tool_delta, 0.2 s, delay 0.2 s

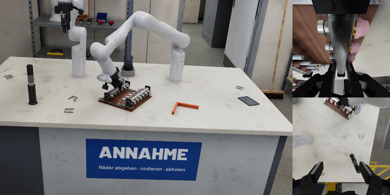R -399 414 1687, 0 100 0, 5 0 -100, 85. L -121 735 1710, 27 82 50, -88 1 47, 26. Camera 1566, 3 42 91, 100 -7 0

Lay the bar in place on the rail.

R500500500 L502500503500500500474
